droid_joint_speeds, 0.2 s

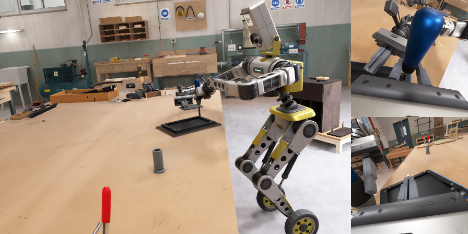R joints 56 45 -64 76 -28 58 -91, 523 -99 109, 9 99 -12, 100 -9 0, 2. L joints 82 23 -87 104 -104 33 8, 436 -132 141, 20 -83 -52, -97 -23 0, 34. Torso joints 288. Base. Camera 937 1622 521, -19 -95 -26, -97 22 -8

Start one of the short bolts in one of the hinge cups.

[0.00, 0.01, 0.00, 0.02, 0.00, -0.01, 0.00, 0.96, 0.03, 0.01, 0.03, 0.00, 0.05, 0.03, -0.02, 0.78, 0.001, 0.000, 0.000, 0.00]
